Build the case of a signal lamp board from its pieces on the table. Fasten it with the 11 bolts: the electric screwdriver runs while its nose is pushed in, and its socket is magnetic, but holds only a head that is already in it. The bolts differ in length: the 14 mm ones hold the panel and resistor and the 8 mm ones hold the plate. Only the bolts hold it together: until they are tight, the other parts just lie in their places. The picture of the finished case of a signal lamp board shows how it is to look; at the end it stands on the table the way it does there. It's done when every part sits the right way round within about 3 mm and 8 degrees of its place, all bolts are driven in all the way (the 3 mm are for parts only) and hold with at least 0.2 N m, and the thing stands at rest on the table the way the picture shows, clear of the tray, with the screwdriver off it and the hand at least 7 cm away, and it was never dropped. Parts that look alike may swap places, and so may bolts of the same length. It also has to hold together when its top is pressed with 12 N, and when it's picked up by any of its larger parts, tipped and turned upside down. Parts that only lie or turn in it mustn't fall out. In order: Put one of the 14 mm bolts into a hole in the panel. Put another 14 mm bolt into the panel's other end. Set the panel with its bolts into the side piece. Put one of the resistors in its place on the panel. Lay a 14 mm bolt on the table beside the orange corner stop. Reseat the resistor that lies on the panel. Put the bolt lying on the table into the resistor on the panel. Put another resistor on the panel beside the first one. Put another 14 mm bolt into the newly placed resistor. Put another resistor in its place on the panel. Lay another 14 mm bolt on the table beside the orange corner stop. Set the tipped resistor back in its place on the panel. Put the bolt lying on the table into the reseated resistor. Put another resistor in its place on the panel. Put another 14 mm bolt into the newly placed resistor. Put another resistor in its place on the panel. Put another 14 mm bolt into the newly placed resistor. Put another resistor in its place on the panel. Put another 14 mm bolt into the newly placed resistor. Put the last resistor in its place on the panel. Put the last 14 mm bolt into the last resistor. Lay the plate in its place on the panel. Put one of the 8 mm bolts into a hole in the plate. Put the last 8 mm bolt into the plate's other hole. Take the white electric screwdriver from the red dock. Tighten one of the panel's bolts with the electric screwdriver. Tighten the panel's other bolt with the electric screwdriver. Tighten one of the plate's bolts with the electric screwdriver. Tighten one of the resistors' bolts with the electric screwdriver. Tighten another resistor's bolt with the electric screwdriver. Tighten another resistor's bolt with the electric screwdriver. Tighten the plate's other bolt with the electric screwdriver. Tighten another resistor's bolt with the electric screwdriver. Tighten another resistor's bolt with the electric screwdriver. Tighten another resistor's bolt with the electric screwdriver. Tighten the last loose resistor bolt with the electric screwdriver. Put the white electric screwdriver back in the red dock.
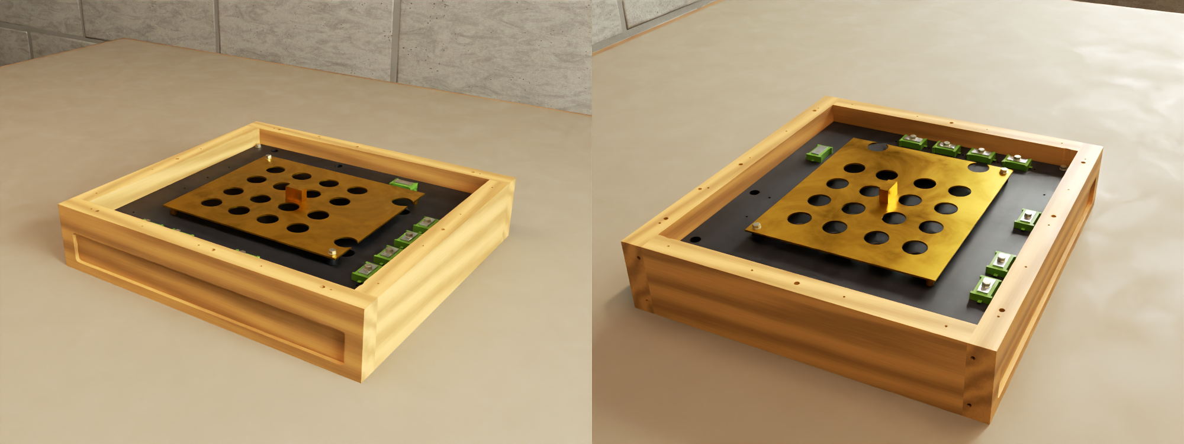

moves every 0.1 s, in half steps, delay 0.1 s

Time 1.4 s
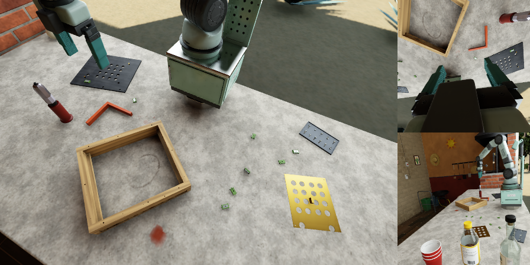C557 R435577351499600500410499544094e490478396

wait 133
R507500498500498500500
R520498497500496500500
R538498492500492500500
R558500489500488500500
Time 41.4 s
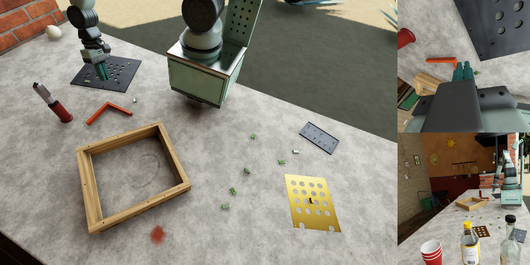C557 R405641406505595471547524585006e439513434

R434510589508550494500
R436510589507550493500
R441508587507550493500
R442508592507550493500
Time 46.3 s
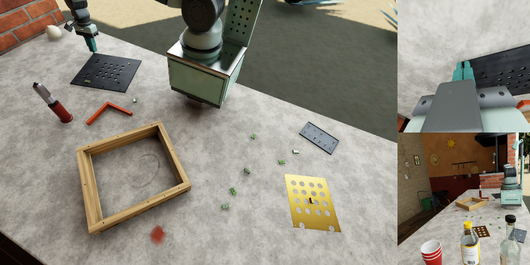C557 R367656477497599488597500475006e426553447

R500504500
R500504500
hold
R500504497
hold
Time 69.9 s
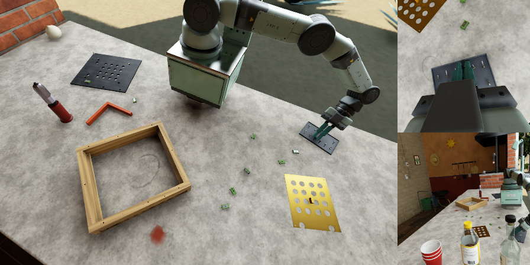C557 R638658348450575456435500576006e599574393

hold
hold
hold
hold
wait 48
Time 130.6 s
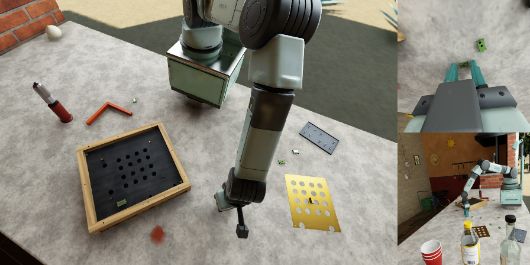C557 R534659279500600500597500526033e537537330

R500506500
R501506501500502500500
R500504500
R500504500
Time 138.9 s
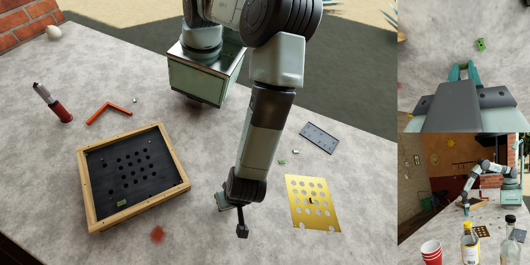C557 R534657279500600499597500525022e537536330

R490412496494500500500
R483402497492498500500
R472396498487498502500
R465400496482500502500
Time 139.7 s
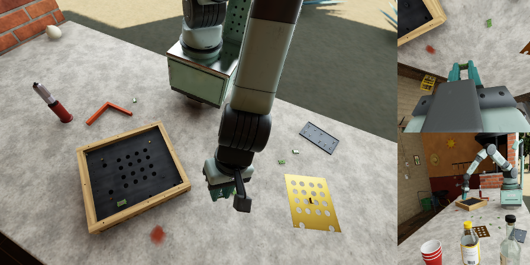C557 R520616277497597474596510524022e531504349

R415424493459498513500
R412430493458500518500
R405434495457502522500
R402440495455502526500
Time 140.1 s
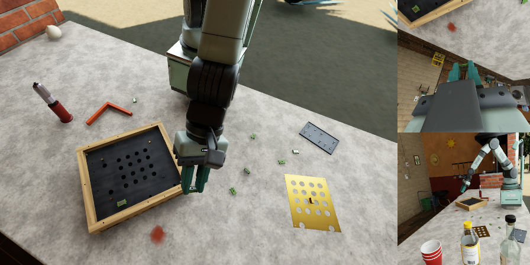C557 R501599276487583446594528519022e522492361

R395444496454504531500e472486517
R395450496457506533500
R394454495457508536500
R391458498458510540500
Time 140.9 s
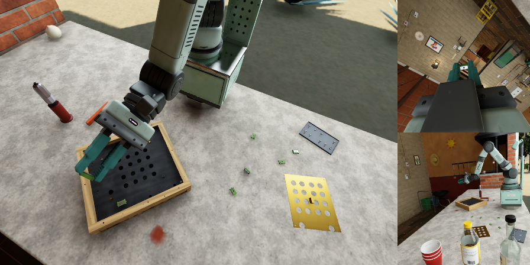C557 R454579276449517416562575477022e512496354

R401478505468520547500
R414484506472520543500e483588428
R438490504482516533500
R459496502489510520500
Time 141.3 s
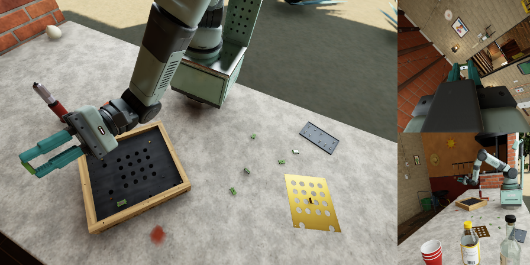C557 R434574277438480424531583454022e508513338

R476500502495506511500
R490502502
R497500500499502501500
hold
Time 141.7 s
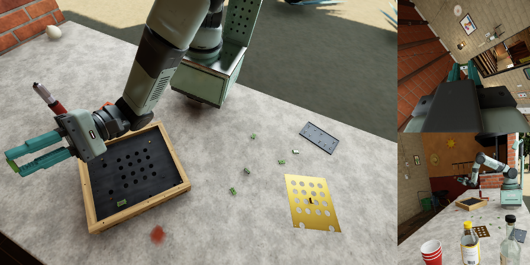C557 R430574277437473427522583450022e506520334

hold
hold
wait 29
R499502501500498497500
R499504501503498486500
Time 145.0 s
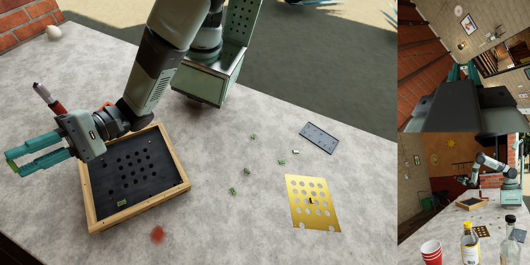C557 R430574277437473427523583449022e506520333

R497506500507498470500
R496510501509496456500
R496516504512498445500e488428555
R497520506513502440500
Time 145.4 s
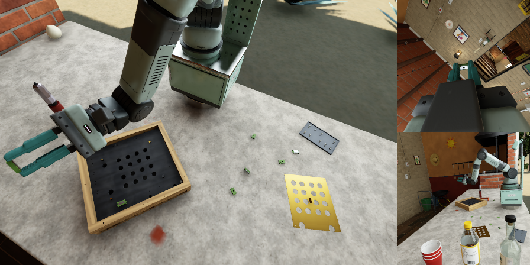C557 R429576278434493425544577454022e504511339

R500524506513504440500
R499524507513506440500
R500526508513510440500
R502530510513514440500e471466547
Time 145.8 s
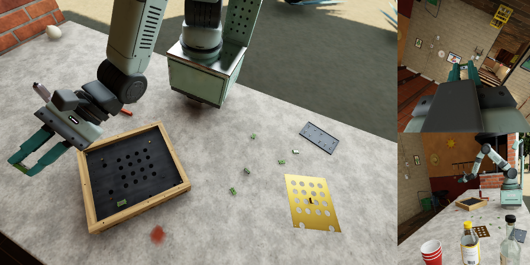C557 R428581279436529429572554457022e500498352

R502534510515518442500e465476539
R502536510517520445500
R503538511517522445500
R504544513519526446500
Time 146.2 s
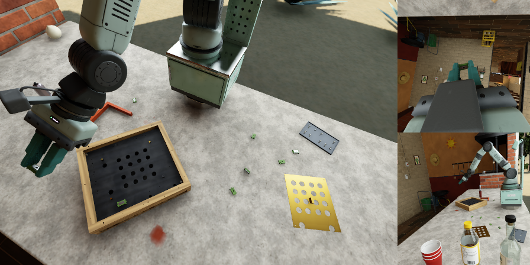C557 R429588281447562442583525450022e494493360

R506550511520528447500e530532451
R506552511520530450500
R507556513523532453500e527562429
R506564514525534457500e516578426
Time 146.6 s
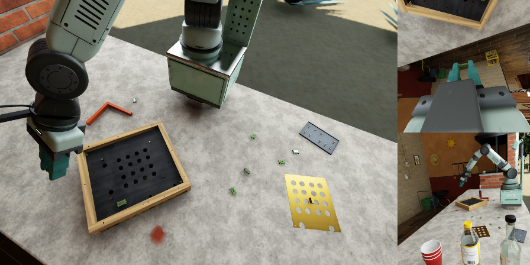C557 R429599284466587464575502434022e498500351

R506576514526534459500e499590426
R506586514526532464500e485598432
R504596513525530468500e495626428
R503598508518522476500e512646430
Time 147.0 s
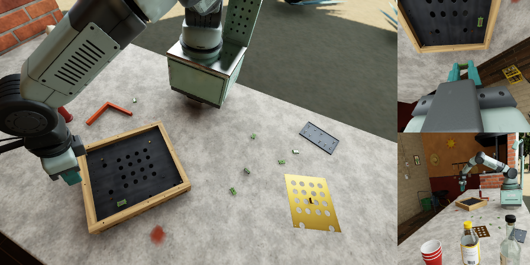C557 R430617287487598488555497417022e499519335

R506602506515516481500e519662440
R504592504510510490500e515640462
R503576503506506494500e508608480
R501554501e504576490
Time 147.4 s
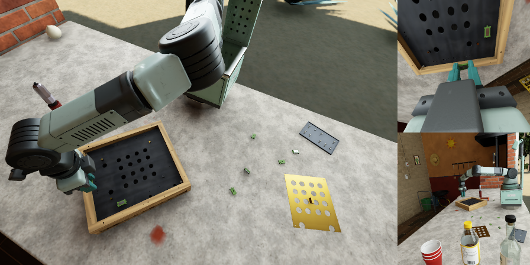C557 R431637288498600499545500411022e502551322

R500534500501502499500e504550496
R500518500e501532499
R499508501
R499504501e501512499
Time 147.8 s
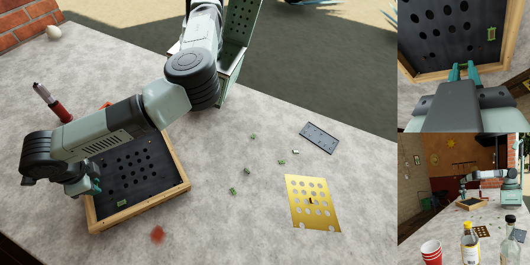C557 R431644288499600501544501410022e503564321

hold
hold
hold
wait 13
R499504499e500510500
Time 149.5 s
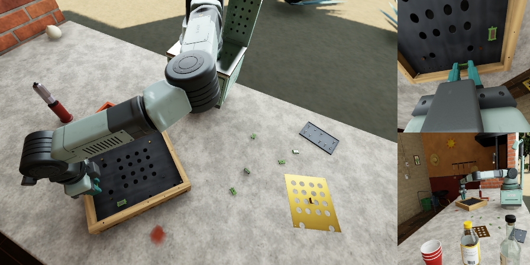C557 R431644288499600500544501410022e503565321

R499508499e500520500
R500512497e500526500
R500510497e499526501
R499510499e499526501
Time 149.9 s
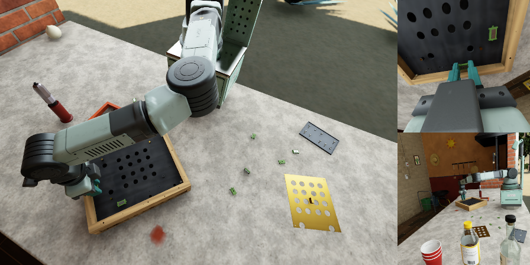C557 R431646288499600501544501410022e503568321

R499510499
R499510499e499524501
R499508499e499528501
R500508500
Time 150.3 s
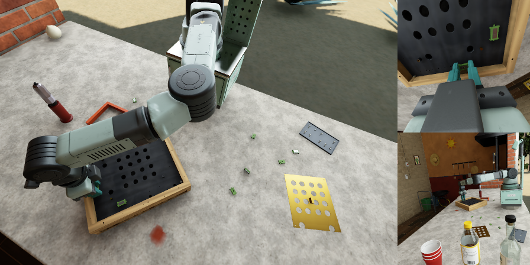C557 R430648287499600501544501410022e503574321

R500506500
R500506500499498499500e496484499
R501504499e493470499
R503502497
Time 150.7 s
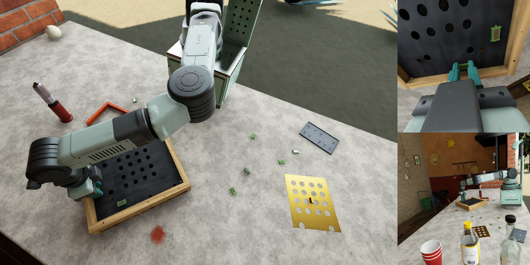C557 R430649287500600500545500411022e503574321

R503504500
R500500500
R500502500
hold
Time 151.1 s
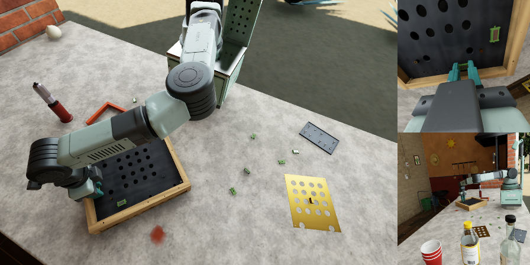C557 R431649287500600500545500411022e502572321

hold
hold
hold
hold
R501504501
R501506501
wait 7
R499506501
R497506503
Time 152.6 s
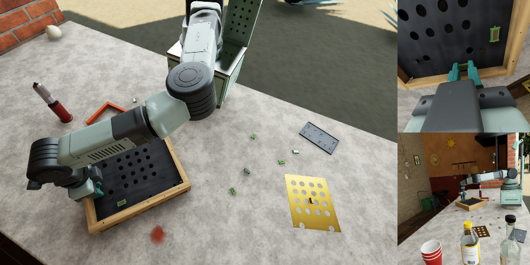C557 R431649287500600500545500411022e503572321

R497508503
hold
hold
hold
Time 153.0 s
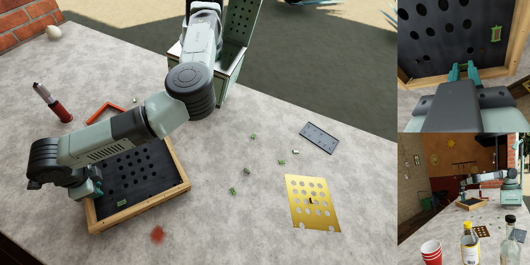C557 R430650287500600500545500411022e502572321

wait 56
R501506501500500500514
R501506501500500500503
R501502501
R499488501
R507472501501498501500
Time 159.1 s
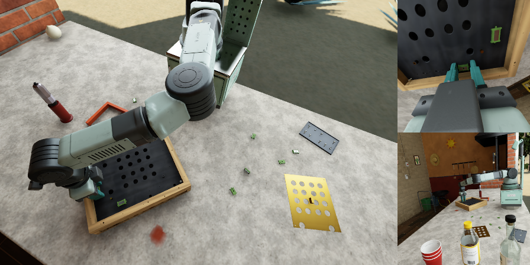C557 R431651288500600500545500411028e502572321

R521458504501490501500e530480498
R543456505501480501500
R572466509504464501500
R594478513506454503495e602484507
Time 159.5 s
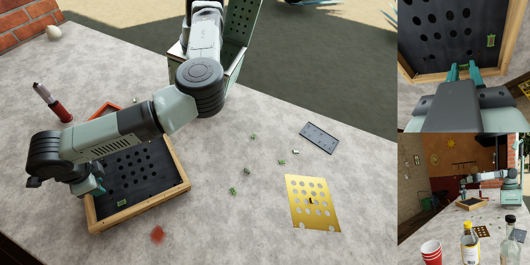C557 R436643288499600501552501414028e509568321

R602486515506452506500
R604490517507450504504
R608492518506448503500e607490528
R606492519506450503500
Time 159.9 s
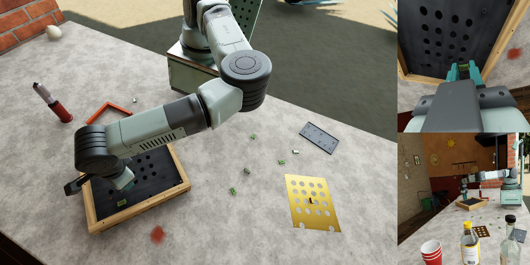C557 R457639291495600504579506439028e532564323

R605494521507450504500
R602496521507450504500e596496548
R604496522506450503500
R601498525506452503500e589496561
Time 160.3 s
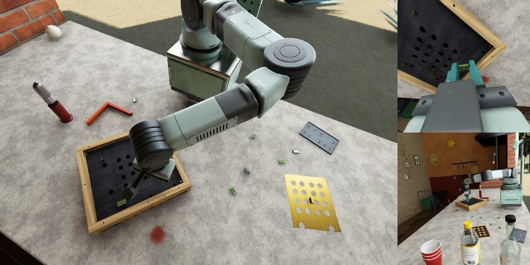C557 R480638296490599505596511474028e555562333

R601498528506452506500
R602500529506452506500
R601500528507452504500e576498576
R600498529507450504500
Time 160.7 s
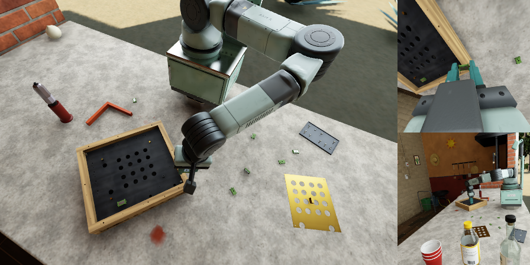C557 R503637301485599504598515511028e574561347

R598498531506452506500
R600500532506454506500e558498590
R601502534506452506500
R600502535507452504500e545502591
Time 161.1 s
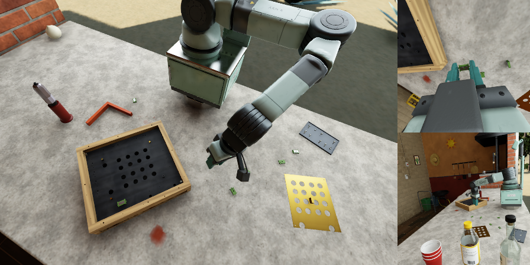C557 R525637308479598502587517547028e589560367

R600502535507452504500
R584504528504460504500
R544502515503480503500e506468531
Re491444494
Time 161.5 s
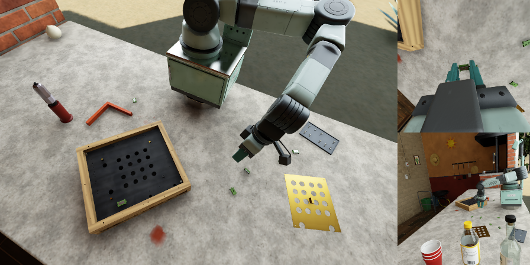C557 R546637315475597499565518574028e597560386

Re487440482
Re484444482
R523500508501488501500e489446503
R563500524503468503500
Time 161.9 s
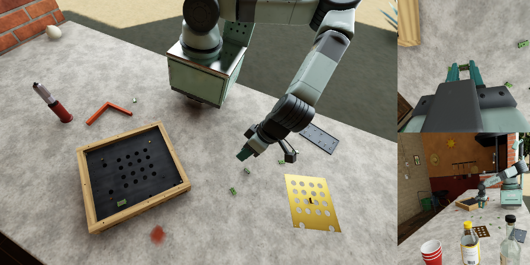C557 R547637316475597499563517576028e595548383

R567502526503466506500e508478549
R536502515e495468514
R509500503e481454482
R500498500501500499500e475452474
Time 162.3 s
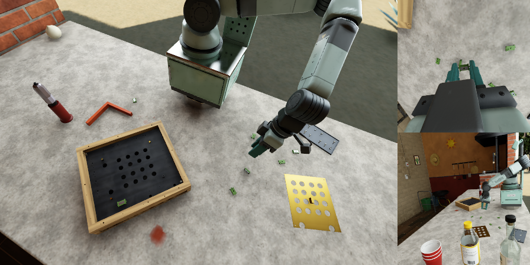C557 R558638320473596496547517587028e595541390

R510500504500494500500e477456481
R546502519503478503500e493470516
R571502530503464506500e506486539
R551502522503474506500e495478517
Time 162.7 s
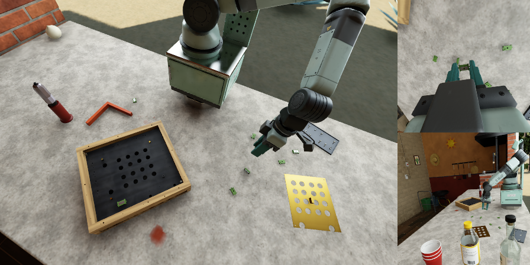C557 R562638321473596495540516590028e591532388

Re476462476
Re464456460
Re464458460
Re464464460
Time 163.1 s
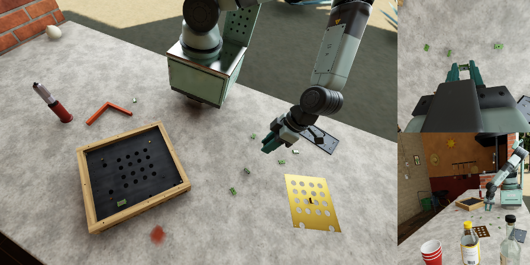C557 R569638324471596493529516594028e587525386

Re464468462
R504500501500498500500e470476471
R537502516503482503500
R576506534503462506500
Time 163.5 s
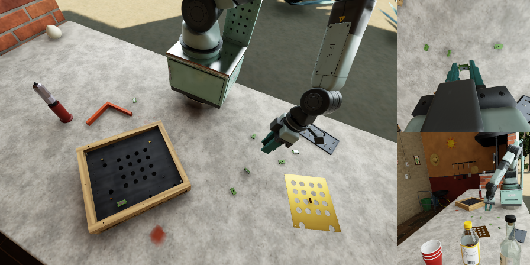C557 R569638324472596493528516595028e580518378

R594508546506452508500
R594510549506452508500
R596510548506450508500
R591512547504450510500e525524541
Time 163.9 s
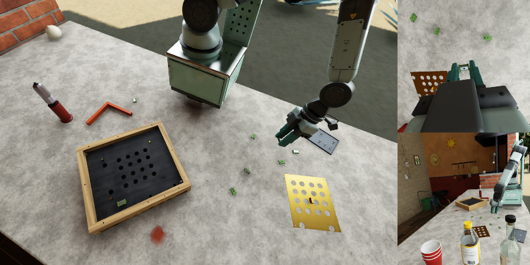C557 R588640333470594487496513599028e586521389

R594514549504450510500e519522527
R591516549504452510500e514522511
R591520549504452510500e513526501
R589524549504452510500e514534494
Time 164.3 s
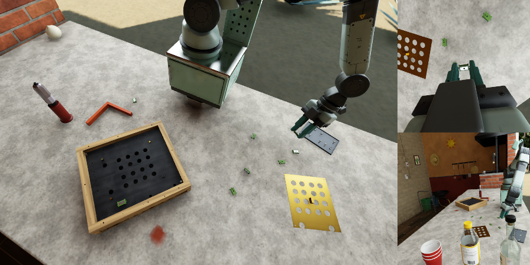C557 R609643344469593478458507591028e590526395

R579530545503458508500e514540491
R563534539503464508500
R541530526503476506500e514538500
R524524515501486501500
